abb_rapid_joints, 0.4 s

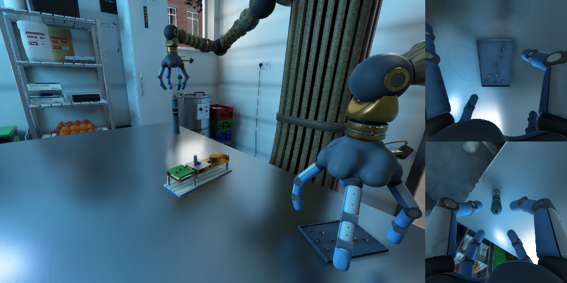R joints 106 71 -95 123 71 -96 20, 415 -576 285, 0 0 -100, 100 -5 0, 90, tips 0 -55 179, 54 0 178, 0 55 179, -55 0 179. L joints 77 69 -121 107 59 -69 -29, 514 408 62, 0 0 -100, -34 94 0, 149, tips 0 85 179, 146 0 158, 0 -84 179, -145 0 158. Torso joints 471. Base. Camera 945 519 345, -57 -76 -32, -80 60 1
T_ROB_R: MoveAbsJ [105.6,71.3,-95.4,122.7,71.4,-95.6,20.1], vmax, fine, tool0;
T_ROB_R: g_MoveTo 89.5;
T_ROB_R: Set_thumb [0.0,-54.5,178.7];
T_ROB_R: Set_index [54.2,0.0,178.4];
T_ROB_R: Set_middle [0.1,54.6,179.0];
T_ROB_R: Set_ring [-54.9,-0.1,178.9];
T_ROB_L: MoveAbsJ [77.5,69.2,-120.8,107.5,58.9,-69.4,-28.6], vmax, fine, tool0;
T_ROB_L: g_MoveTo 149.4;
T_ROB_L: Set_thumb [0.0,84.7,179.0];
T_ROB_L: Set_index [145.6,0.0,157.8];
T_ROB_L: Set_middle [-0.3,-84.3,178.8];
T_ROB_L: Set_ring [-145.3,0.1,157.9];
Set_torso [470.7];
Set_base [0.0,0.0,0.0];

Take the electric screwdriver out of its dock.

T_ROB_R: MoveAbsJ [106.4,68.5,-99.7,120.9,66.6,-93.1,18.8], vmax, fine, tool0;
T_ROB_R: g_MoveTo 89.4;
T_ROB_R: Set_thumb [0.0,-54.8,178.5];
T_ROB_R: Set_index [54.6,0.0,178.5];
T_ROB_R: Set_middle [0.1,54.5,178.4];
T_ROB_R: Set_ring [-54.8,-0.1,178.3];
T_ROB_L: Set_thumb [0.0,84.4,178.9];
T_ROB_L: Set_index [145.7,0.0,157.7];
T_ROB_L: Set_middle [-0.3,-84.7,178.8];
T_ROB_L: Set_ring [-145.6,0.1,157.6];
Set_base [0.0,-0.1,0.0];
